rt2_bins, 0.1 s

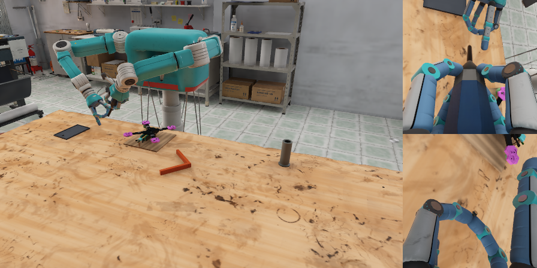R 412 -152 87, 11 66 -74, 99 -17 -1, 0, tips 0 -6 111, 81 0 120, 0 5 111, -75 0 122. L 485 -20 206, -30 -63 -72, -57 -48 66, 27, tips 0 20 122, 20 0 122, 0 -20 122, -20 0 122. Base. Camera 1450 790 635, -83 -34 -44, -38 93 0

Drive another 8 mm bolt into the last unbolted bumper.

0 128 129 128 128 128 128 255 128 128 128 128 128 128 128 128 128 128 128 128 129 125 127 124 128 124 231 128 128 128 128 128 128 128 128 128 128 128 128 128 128 128
